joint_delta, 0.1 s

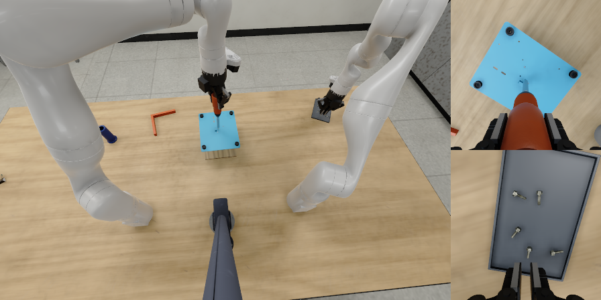R joints -22 43 13 95 -13 44 24, 495 -574 54, 0 1 -100, -28 -96 -1, 9. L joints 41 22 -9 80 3 77 5, 381 -14 301, 1 -2 -100, -81 -58 0, 37. Camera -96 -5 807, 47 -4 -88, -8 -100 0

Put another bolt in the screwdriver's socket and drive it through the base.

R499501499503500493502501 L500500500498500502500464
